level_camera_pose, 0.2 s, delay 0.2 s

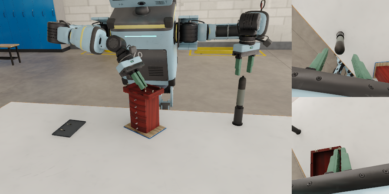R -25 335 926, 51 76 -40, -64 3 -77, 6. L 418 313 1008, 0 100 0, -88 0 -48, 62. Base. Camera 575, -1 38 92, 100 4 0
R494584482551576460436503423006 L604578502500600500412500452062 B500500500

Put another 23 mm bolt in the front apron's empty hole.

R494585482551576460436503423000
